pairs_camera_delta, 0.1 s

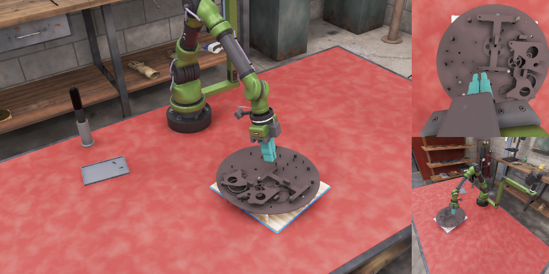R 192 58 1301, 24 86 46, -54 51 -67, 6. Camera 917, -6 -80 -59

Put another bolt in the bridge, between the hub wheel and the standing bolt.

position x=+9 y=+10 z=+5 rotation rx=-0.7 ry=+0.5 rz=-1.0 grip=-6
